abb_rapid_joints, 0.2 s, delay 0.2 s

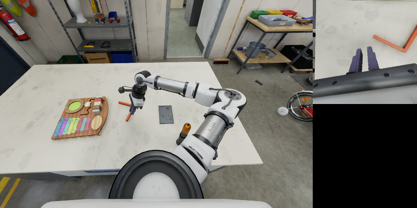R joints 50 87 -96 116 -73 72 -49, 626 143 128, -22 37 -90, 93 36 -8, 14. Torso joints 661. Base. Head 0 52. Camera 245 0 685, 62 0 -79, 0 -100 0
MoveAbsJ [50.0,87.4,-96.2,115.6,-73.0,71.6,-48.5], vmax, fine, tool0;
g_MoveTo 13.5;
Set_torso [660.7];
Set_base [0.0,0.0,0.0];
Set_head [0.0,52.0];

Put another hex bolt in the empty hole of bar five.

MoveAbsJ [66.4,81.2,-96.5,113.7,-69.8,68.5,-55.6], vmax, fine, tool0;
Set_base [0.1,0.2,0.0];
Set_head [-0.1,52.0];
